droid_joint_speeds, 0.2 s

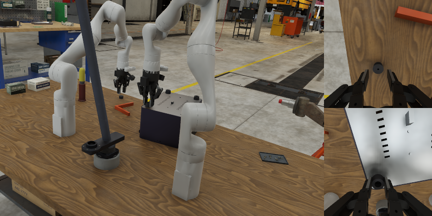R joints 43 26 -20 99 10 57 -67, 296 35 185, 0 0 -100, -1 -100 0, 27. L joints -6 52 20 74 -19 56 119, 622 491 58, 0 0 -100, -100 0 0, 43. Camera -730 -706 627, 79 51 -35, 57 -82 10

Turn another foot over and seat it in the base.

[-0.01, 0.01, 0.00, 0.02, 0.00, -0.02, 0.00, 0.51, 0.00, 0.00, 0.00, 0.00, 0.00, 0.00, 0.00, 0.50]
